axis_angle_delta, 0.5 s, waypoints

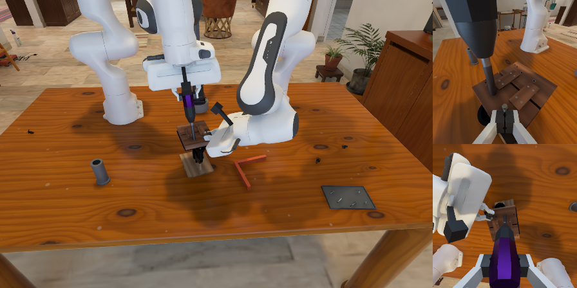R 447 -30 313, 0 8 -100, 9 -99 -8, 33. L 448 32 162, -38 -84 -38, -91 41 0, 2. Camera 1118 3 669, -78 6 -63, 7 100 1

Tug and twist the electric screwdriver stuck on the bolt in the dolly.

right position: 0.0 0.0 0.0; rotation: -0.70 -0.32 0.64 0.1; gripper: 2.4
left position: -0.2 0.0 -0.7; rotation: 0.99 0.05 0.10 0.5; gripper: 0.0
